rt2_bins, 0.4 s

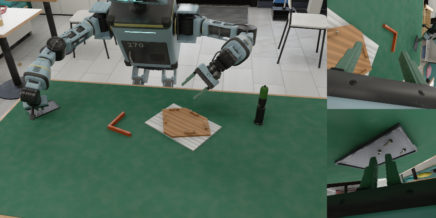R 545 -474 791, -57 -29 -77, 45 -89 0, 15. L 574 317 984, 33 -72 -61, -26 -69 67, 69. Base. Camera 1769 449 1752, -79 -17 -59, -18 98 -4

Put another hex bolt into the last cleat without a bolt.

0 128 128 120 130 129 126 220 128 128 128 128 128 128 95 128 128 128
